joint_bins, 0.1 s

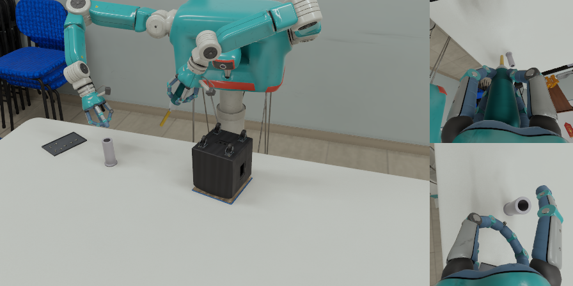R joints 9 101 -37 115 -58 38 -127, 344 -416 891, 23 48 -85, 64 -73 -24, 0, tips 0 -6 110, 75 0 122, 0 5 111, -75 0 121. L joints 117 28 -100 88 -43 43 82, 414 -104 1069, -6 -50 -87, 95 24 -20, 26, tips 0 20 122, 20 0 122, 0 -20 122, -21 0 122. Torso joints 461. Base. Camera 1589 264 1693, -82 -17 -55, -20 98 -1

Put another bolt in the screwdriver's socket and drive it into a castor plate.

128 119 130 133 122 122 113 0 128 128 128 128 128 128 128 128 128 128 128 128 122 128 130 135 125 112 127 23 128 128 128 129 128 128 128 128 128 128 129 128 128 128 128 128
